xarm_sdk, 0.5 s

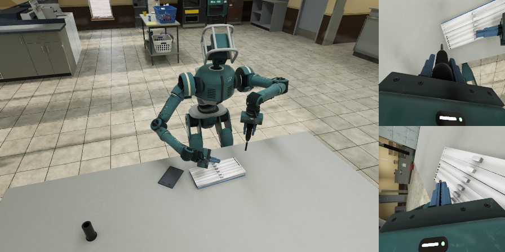R 487 -146 82, 1 88 -47, 59 -38 -71, 2. L 500 21 265, 0 0 -100, -50 -87 0, 35. Base. Camera 1366 -572 999, -79 23 -57, 28 96 0
right.set_servo_cartesian([486.6, -146.4, 81.6, -123.3, -31.6, 18.5])
right.set_gripper_position(13)
left.set_servo_cartesian([500.5, 20.5, 265.0, -179.9, 0.1, -30.1])
left.set_gripper_position(268)
base.move(0.0, 0.0, 0.0)

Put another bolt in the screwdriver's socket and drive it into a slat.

right.set_servo_cartesian([498.2, -68.7, 94.4, -145.3, -76.4, 54.2])
right.set_gripper_position(0)
left.set_servo_cartesian([497.1, 5.2, 263.8, -179.9, 0.2, -30.1])
left.set_gripper_position(0)
base.move(-0.1, -0.2, 0.0)
